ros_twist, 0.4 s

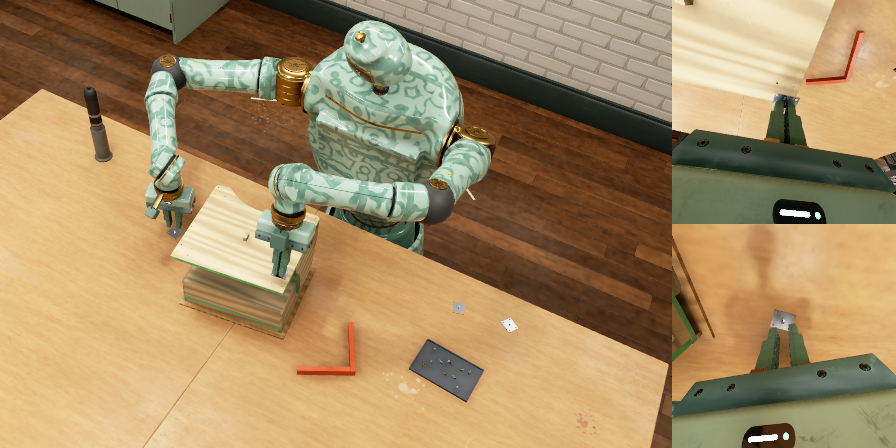R 495 -370 35, -4 -2 -100, 35 -94 1, 14. L 627 9 243, 27 4 -96, -15 99 0, 3. Camera 1436 442 1442, -61 -24 -75, -45 89 8

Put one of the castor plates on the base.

right_twist: {linear: {x: 0.000, y: 0.000, z: 0.000}, angular: {x: 0.00, y: 0.00, z: 0.00}}
right_gripper: {position: 0.014}
left_twist: {linear: {x: 0.002, y: -0.004, z: -0.025}, angular: {x: 0.00, y: -0.01, z: -0.01}}
left_gripper: {position: 0.000}
